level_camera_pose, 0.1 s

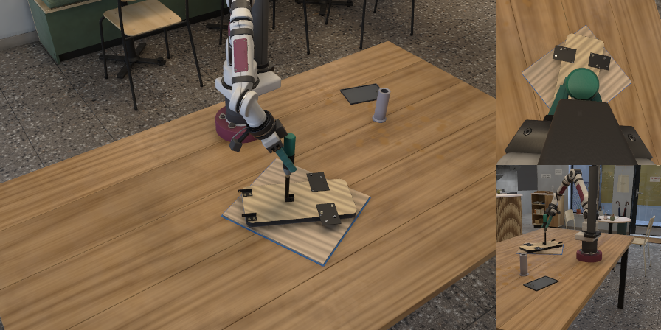R 105 880 1028, 48 87 11, 23 0 -97, 30. Camera 1045, 0 65 76, 100 0 0
R526720507548587511523500403030

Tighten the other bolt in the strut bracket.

R526720507548587511523500403000
